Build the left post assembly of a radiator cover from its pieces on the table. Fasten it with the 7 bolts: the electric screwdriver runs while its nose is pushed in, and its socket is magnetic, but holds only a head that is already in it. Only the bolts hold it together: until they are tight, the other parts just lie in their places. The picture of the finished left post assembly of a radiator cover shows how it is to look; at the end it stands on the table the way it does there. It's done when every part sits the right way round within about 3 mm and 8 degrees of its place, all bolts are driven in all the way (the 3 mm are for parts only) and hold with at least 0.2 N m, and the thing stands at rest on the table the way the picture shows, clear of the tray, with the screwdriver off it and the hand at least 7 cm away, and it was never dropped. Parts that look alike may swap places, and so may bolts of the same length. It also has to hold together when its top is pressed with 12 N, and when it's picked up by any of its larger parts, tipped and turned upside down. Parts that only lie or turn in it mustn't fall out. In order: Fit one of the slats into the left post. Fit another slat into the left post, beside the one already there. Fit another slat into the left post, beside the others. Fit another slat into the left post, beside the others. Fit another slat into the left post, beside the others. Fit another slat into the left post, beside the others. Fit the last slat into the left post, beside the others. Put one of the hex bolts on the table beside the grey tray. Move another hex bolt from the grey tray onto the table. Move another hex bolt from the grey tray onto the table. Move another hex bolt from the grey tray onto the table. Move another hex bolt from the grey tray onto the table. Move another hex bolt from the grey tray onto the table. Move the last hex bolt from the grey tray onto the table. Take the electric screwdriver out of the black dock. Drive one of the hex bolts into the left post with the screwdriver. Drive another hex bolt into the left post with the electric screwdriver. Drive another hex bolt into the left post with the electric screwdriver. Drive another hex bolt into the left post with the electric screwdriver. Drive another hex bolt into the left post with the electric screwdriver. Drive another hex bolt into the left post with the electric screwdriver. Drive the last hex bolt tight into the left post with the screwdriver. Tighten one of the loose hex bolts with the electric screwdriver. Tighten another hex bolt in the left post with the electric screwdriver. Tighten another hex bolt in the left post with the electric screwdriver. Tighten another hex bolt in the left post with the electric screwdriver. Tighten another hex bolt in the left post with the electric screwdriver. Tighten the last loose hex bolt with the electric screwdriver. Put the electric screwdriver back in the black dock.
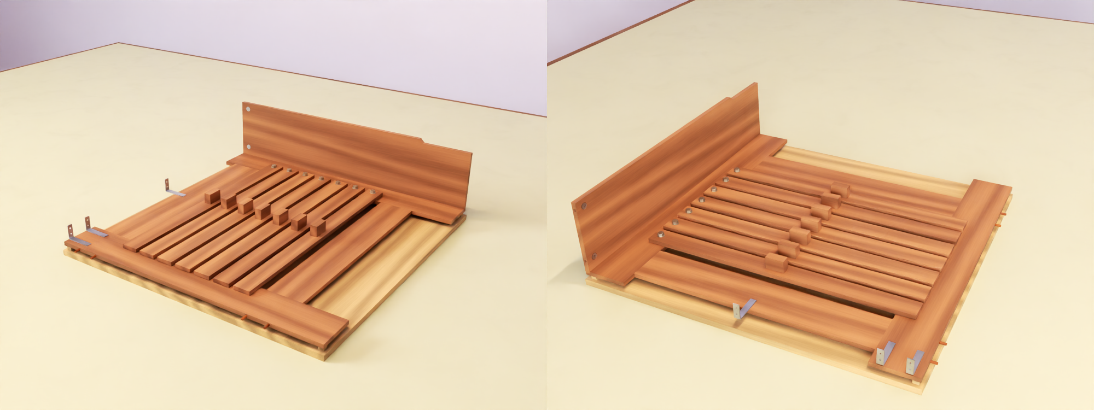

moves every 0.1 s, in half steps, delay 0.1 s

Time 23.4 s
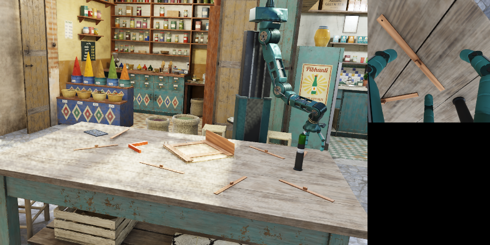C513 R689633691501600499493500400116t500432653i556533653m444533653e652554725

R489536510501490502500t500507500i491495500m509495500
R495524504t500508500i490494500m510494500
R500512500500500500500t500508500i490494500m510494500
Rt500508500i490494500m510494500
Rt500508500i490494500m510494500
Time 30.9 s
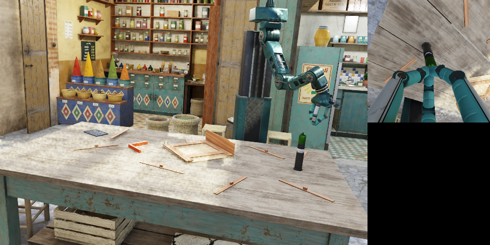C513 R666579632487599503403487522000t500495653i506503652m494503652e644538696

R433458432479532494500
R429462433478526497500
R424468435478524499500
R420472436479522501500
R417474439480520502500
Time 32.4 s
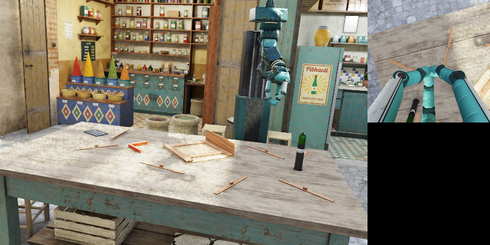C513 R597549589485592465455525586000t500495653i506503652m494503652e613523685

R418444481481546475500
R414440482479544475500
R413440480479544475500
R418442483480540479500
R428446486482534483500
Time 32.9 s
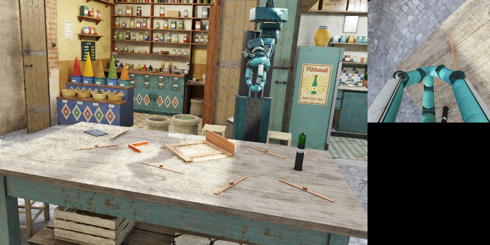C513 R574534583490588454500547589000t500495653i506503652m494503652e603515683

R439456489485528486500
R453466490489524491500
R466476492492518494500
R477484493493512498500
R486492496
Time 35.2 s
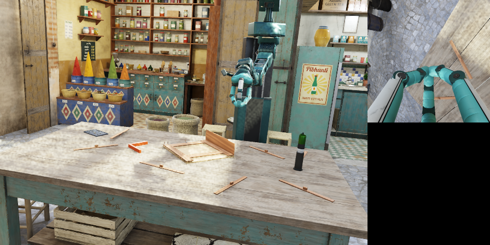C513 R561558581486583446521556580000t500495653i506503652m494503652e599538684

R501556497e492588484
R499548498e492584482
R499540496e492576482
R499530496e490566482
R499516498e492552482
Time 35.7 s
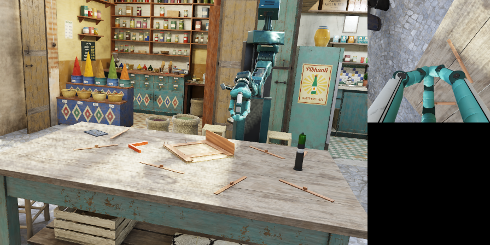C513 R561571581486583446521556580000t500495653i506503652m494503652e599550684

R499504498e492538484
Re494524487
hold
hold
hold
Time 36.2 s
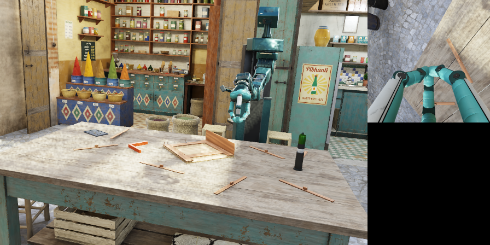C513 R561571580487584447521555581000t500495653i506503652m494503652e599554682

hold
hold
hold
R500502500
R500508500
R500518500e500518500
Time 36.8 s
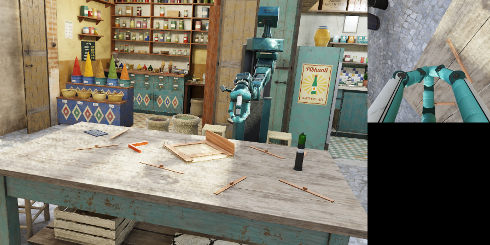C513 R561572581487584447521555581000t500495653i506503652m494503652e599554682

R500532500e500534500
R500542500e500544500
R500548500e500548500
R500556500e500558500
R500562500e499566498
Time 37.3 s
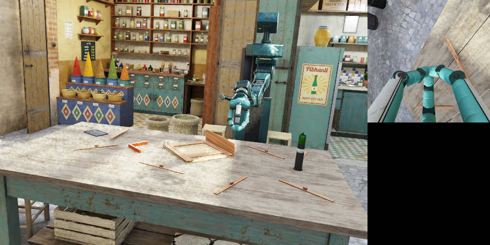C513 R561583581487584447521555581000t500495653i506503652m494503652e599566683

R500568500e499572498
R500572500e497580497
R499572498e496584493
R499570498e495588491
R499566498e494590489
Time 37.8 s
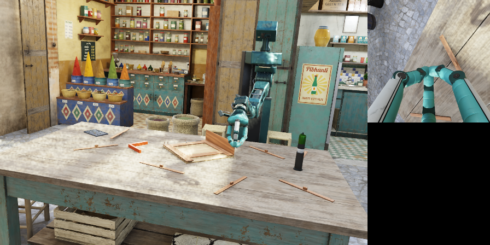C513 R561601581486583446521555580000t500495653i506503652m494503652e599579684

R499560498e493590485
R499552498e492588484
R499544498e492580484
R499534498e492572482
R499522496e492560482
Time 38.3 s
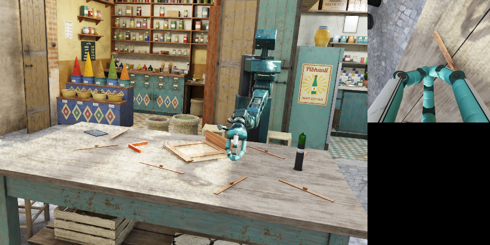C513 R561616581486583446521556580000t500495653i506503652m494503652e600595684

R499510496e492544484
R499502498e493530485
Re495520491
hold
hold
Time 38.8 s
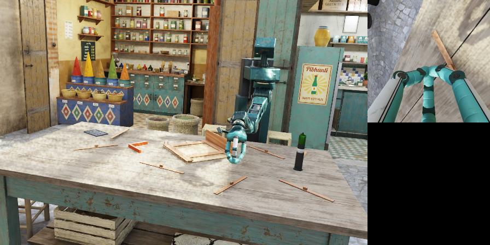C513 R561618581487584447521555581000t500495653i506503652m494503652e599601683

hold
hold
hold
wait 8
R500498500
R500480500
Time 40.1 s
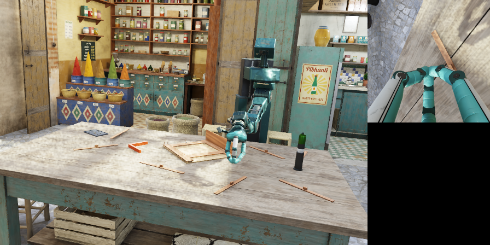C513 R561618581487584447521555581000t500495653i506503652m494503652e599601682

R500466500
R499492496
R497534492
R497568491
R495580491
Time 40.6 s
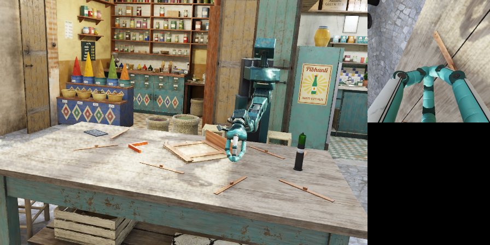C513 R561619579487584447521555581000t500495653i506503652m494503652e598600682

R498578494
R499564498
R502550499501500502500
R502536499
R502520499
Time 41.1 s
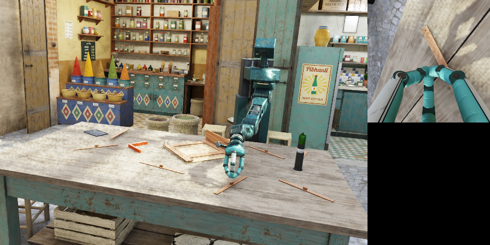C513 R560635578486584447521554581000t500495653i506503652m494503652e599603683

hold
hold
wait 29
R500502500
R499512503
R499522503
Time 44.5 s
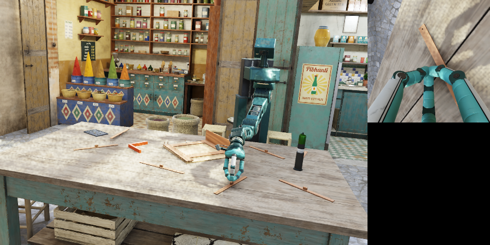C513 R561638578486584447521554581000t500495653i506503652m494503652e599603683

R500526500
R500524500
R500516500
R499512504
R501506508
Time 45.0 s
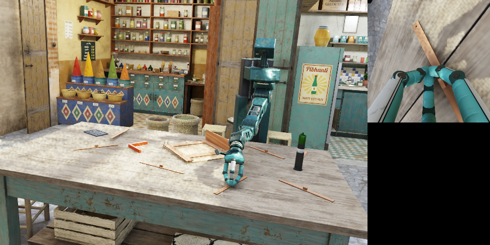C513 R560644579486584447521554581000t500495653i506503652m494503652e599605684

R504504513
R506500517
R508500525
R509500535i466481468
R511500540
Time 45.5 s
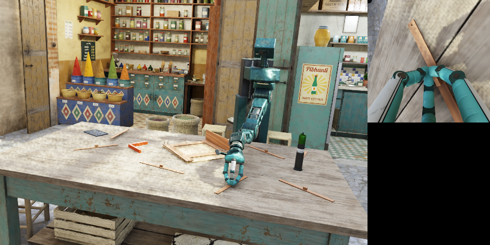C513 R562645584486584447521555581000t500495653i505503652m495503652e601615689

R512498542
R512498542
R511500540
R511500539
R509502535
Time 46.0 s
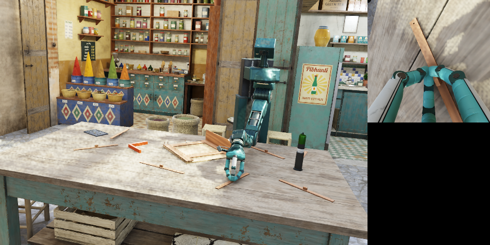C513 R565644595486584447521555581000t500495653i505503652m495503652e604626698

R508502529
R506502519
R504498511
R501488504
R499482498
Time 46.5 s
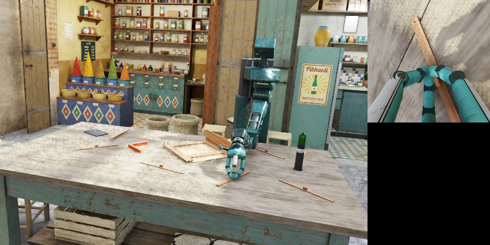C513 R567644601486584447521555581000t500495653i505503652m495503652e605630701

R499486496
hold
hold
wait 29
R500494500
R500480500
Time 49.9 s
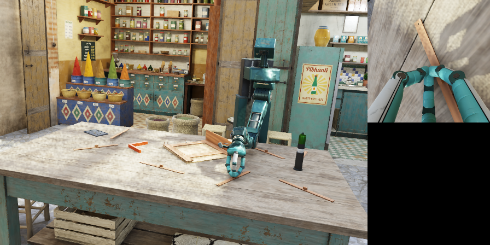C513 R566642600486584447521554581000t500495653i505503652m495503652e605629700

R499466498502502499500t500529478i468481469m532481469
R500464500513500496500t500517487i479488481m521488481
R498470501527500493500t500495497i500500496m500500496
R497484503539500489500t500484500i515509501m485509501
R498496507546500487500t500482501i516509502m484509502
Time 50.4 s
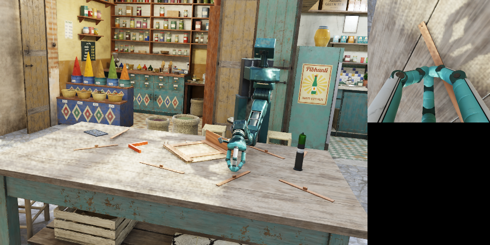C513 R566635601489591459523542588000t500492651i507504650m493504650e601618691

R501498515546500487500
R502498518540500489500
R504500518531500492500
R504506513523500494500
R503516508516500497500
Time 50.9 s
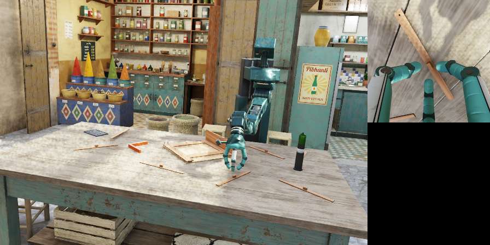C513 R567635606499600494526506596033t500475652i522512653m478512652e598600682

R501520502
R500514500
hold
R500500500
hold
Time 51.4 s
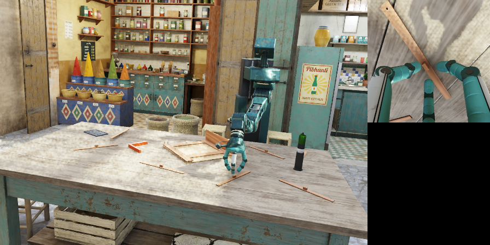C513 R567638606500600499526501597033t500475652i522513653m478513652e598599682

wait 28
R500502500
R500510500
R500518500
R500522500
R500520500
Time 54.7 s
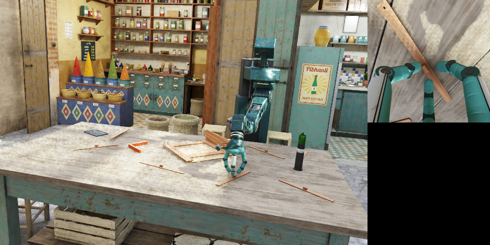C513 R567642606500600499526501597033t500475652i522513653m478513652e598600682

R499516498501500497500
R499512498t500502500i497499500m502499500
R498508501t500504500i496497500m504497500
Rt500504500
Rt500504500i495497500m504497500
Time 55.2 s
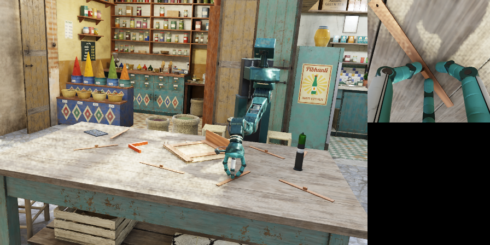C513 R567645606501600500526500597028t500478652i519511653m481511653e598600682

R500500500t500504500i495497500m505497500
Rt500504500i495497500
Rt500504500i495497500m502499500
Rt500499500i495497500m500500499
Ri495497500
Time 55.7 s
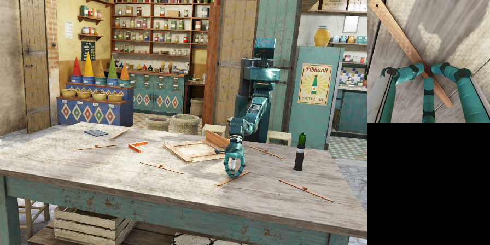C513 R567645606501600499526500597017t500482653i512507653m484509653e598600682

Ri495497500
Ri495497500
Rt500501500i498499499
Rt500505498i495497496m506497497
Rt500509496i491495493m511494495
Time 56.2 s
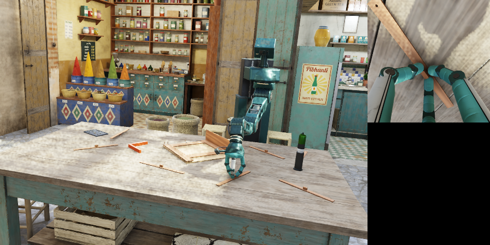C513 R567645606501600499526500597013t500481653i506504652m484509652e598600682

Rt500511495i489494492m514492493
Ri492495495
hold
hold
Ri494497496
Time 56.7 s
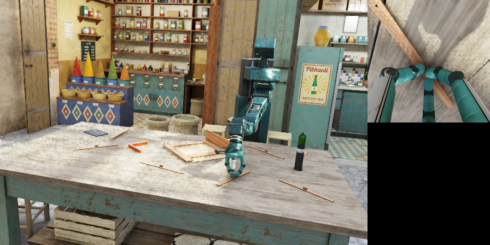C513 R567645606501600499526500597007t500483652i501501649m486508651e598600682

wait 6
Rm512492493
Rm512492493
R500498500m512492493
R500490500m512492494
R500478500m512492494e500480500
R500464500m512492494e501462502
R500454500m511491493e503450501
R503448501m511491493e503446501
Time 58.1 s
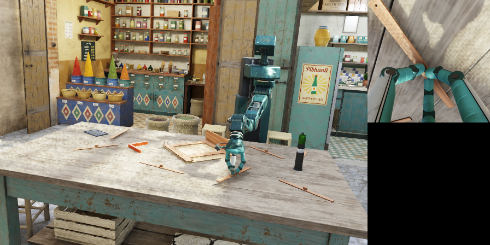C513 R567637606501600500526500597007t500483652i501501649m486508652e598593682

R502438499m511491493e503438501
R500432500m511491493e501430502
R500432500m511491493e501424504
R501434502m511491493e502422506
R501436502m511491494e505422509
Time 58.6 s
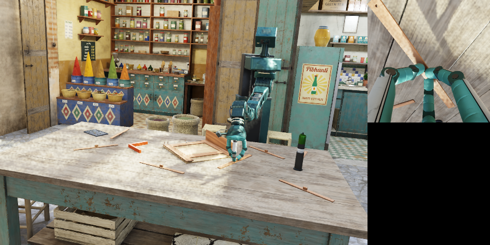C513 R567620606501600500525499597007t500483652i501501649m486508651e597578681

R501444502m511491494e506426511
R501454502m511491494e506434511
R501466502m511491493e506444513
R501478502i495497497m511490493e506458513
Rm511490493e506474511
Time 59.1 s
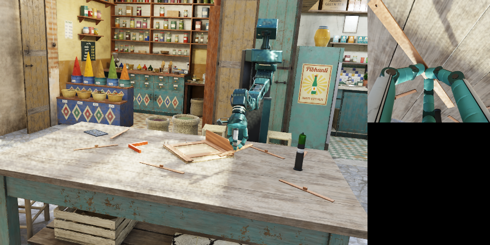C513 R567608606501600500526499597007t500483652i501501649m486508652e597566681

Rm511490493e505486509
R501500502m511490493
Rm511490493
Rm511490493
Rm511490493
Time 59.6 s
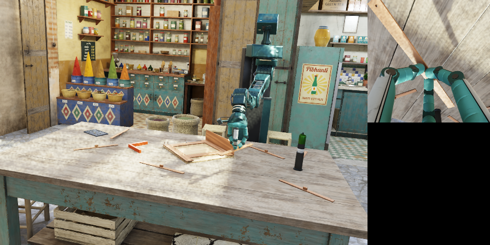C513 R567608606501600500526500597007t500483652i502501649m486508652e598564682

Rm511490493
Rm511490493
Rm511490493
R500494500m511490493
R500482500m511490493e500482500
R500468500m511490493e501466502
R502458499m511489493e503454501
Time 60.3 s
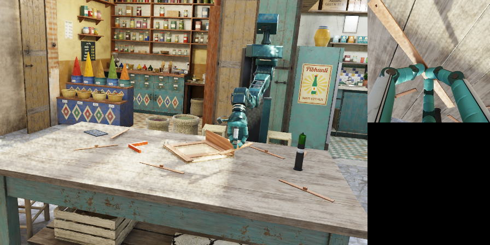C513 R567607606501600500526500597007t500483652i502501649m486508652e598563682

R503450501m511489493e502448499
R500440500i496497497m511489493e500440500
R500434500i496497497m511489493e501432502
R500432500i496497497m511489493e501426504
R501434502i496497497m511489493e502424506
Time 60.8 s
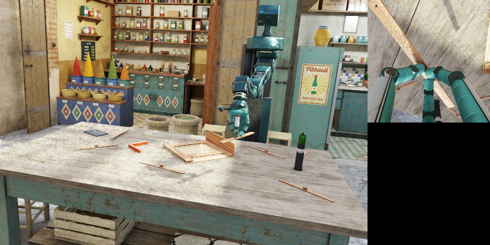C513 R567592606501600500526500597007t500483652i502501649m486508652e598549682

R501436502i496497497m511489493e504424507
R501442502i496497497m511489493e505426509
R501452502t499510495i496497497m511489492e506432511
R501464502t499510495i496497497m511489492e506444511
R501476502t499510495i496497497m511489492e506456511
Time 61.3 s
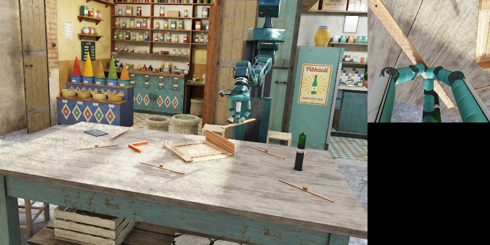C513 R567575606501600500526499597007t500483652i502501649m486508651e597532681

Ri496497497m510489493e506472511
Rm510489493e505486509
Rt499510496i496497498m510489494
Rt499510496i496497498m510489494
Ri496497498m511489493
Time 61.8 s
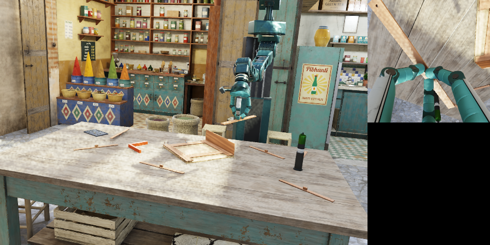C513 R567573606501600499526500597007t500483652i502501649m486508651e598528682

R500496500t499510495i496497497m511488492
Rt499510495i496497497m511488492
Ri496497497m511488492
Rt499510495i497497497m511489493
Rt499510495i497497497m510489493
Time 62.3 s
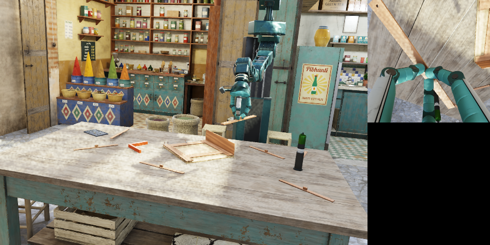C513 R567573606501600499526500597007t500483652i502501649m486508651e598528682

Rt499510495i497497497m510489493
Rt499510496i497497498m510489493
Rt499510496i497497498m510489493
Rt499510496i497497498m510489493
Rt499510495i497497498m511488493
Rt499510495i497497498m510488493 B499500501
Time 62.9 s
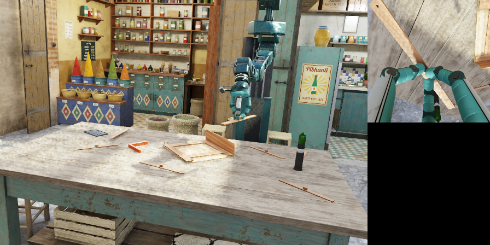C513 R567573606501600499526500597007t500483652i502501649m486508651e598528682

R506500498500498500500t499510495i497497498m510488493 B497500506
R517498494500496500500t499510495i497497498m510489493 B493500513
R530498490500494500500t499510495i497497498m510489493 B488500522
R539498490499494503500t499510495i497497498m510488493 B484500529
R543496491499494502500t499510495i497497498m510488493 B480499536
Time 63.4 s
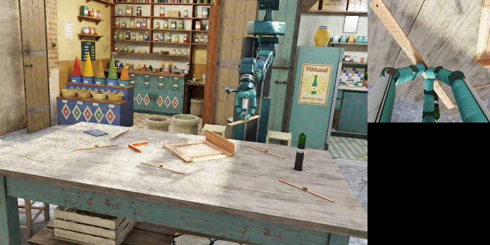C513 R579573605501600500518500598007t500483652i502501649m486508651e606529685

R544498492500494500500t499510495i497497498m510488493 B477499543
R542498494500494500500t499510495i497497498m510488493 B473499549
R534500497500494500500t499510495i497497498m510488493 B470499554
R534500499500494498500t499510495i497497498m510488493 B467498560
R534498500500494498500t499510495i497497498m510488493 B464498566
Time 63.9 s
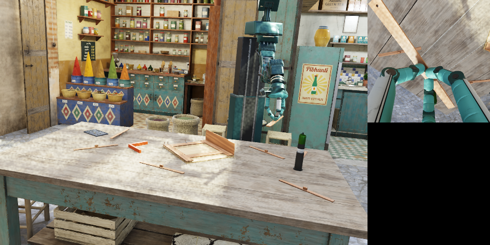C513 R618573612501600500495500600007t500483652i502501649m486508651e626530696

R534498502500494500500t499510495i497497498m510488493 B461497570
R528498505t499510495i497497498m510488493 B459497573
R526498505500496500500t499510495i497497498m510488492 B457497576
R518498506t499510495i497497498m511488492 B456497578
R516498504500498500500t499510496i497497498m510488493 B455496582
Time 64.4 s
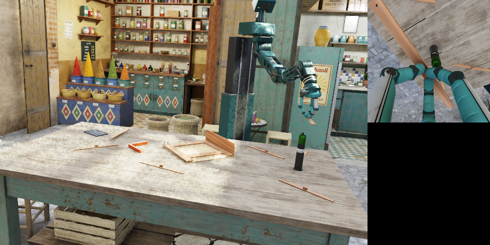C513 R666573639501600500464500593007t500483652i502501649m486508651e647530721

R513500505500498500500t499510495i497497498m510488493 B454496584
R511498505t499510495i497497498m510488493 B453496583
Rt499511495i498497498m510488493 B453496583
R500500500t499510495i498497498m510488493 B453496583
R496500498t499510495i498497498m510488493 B454496581
